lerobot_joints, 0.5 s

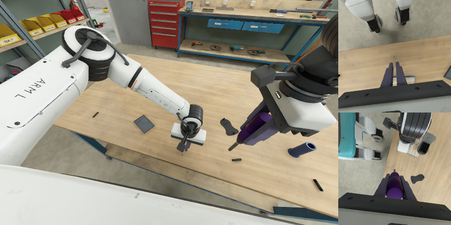R joints 106 52 -88 127 -73 96 -14, 340 -189 283, 0 0 -100, 100 0 0, 37. L joints 97 -1 -125 95 -85 54 -95, 367 -25 36, 0 0 -100, 12 99 0, 10. Torso joints 380. Base. Head 10 51. Camera 145 13 582, 61 11 -78, 17 -98 0
{"right_j1.pos": 106.4, "right_j2.pos": 52.0, "right_j3.pos": -87.5, "right_j4.pos": 126.6, "right_j5.pos": -72.7, "right_j6.pos": 96.2, "right_j7.pos": -14.3, "right_grip.pos": 29, "left_j1.pos": 96.7, "left_j2.pos": -0.6, "left_j3.pos": -125.2, "left_j4.pos": 95.4, "left_j5.pos": -85.4, "left_j6.pos": 54.4, "left_j7.pos": -94.6, "left_grip.pos": 8, "t1.pos": 379.5, "forward.pos": 0.0, "left.pos": 0.0, "turn_left.pos": 0.0, "pan.pos": 10.0, "tilt.pos": 51.4}

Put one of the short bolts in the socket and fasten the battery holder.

{"right_j1.pos": 106.4, "right_j2.pos": 52.0, "right_j3.pos": -87.4, "right_j4.pos": 126.5, "right_j5.pos": -72.6, "right_j6.pos": 96.3, "right_j7.pos": -14.3, "right_grip.pos": 0, "left_j1.pos": 97.0, "left_j2.pos": -0.6, "left_j3.pos": -125.5, "left_j4.pos": 97.2, "left_j5.pos": -86.3, "left_j6.pos": 54.0, "left_j7.pos": -92.8, "left_grip.pos": 13, "t1.pos": 379.6, "forward.pos": 0.0, "left.pos": 0.0, "turn_left.pos": 0.0, "pan.pos": 9.9, "tilt.pos": 51.4}
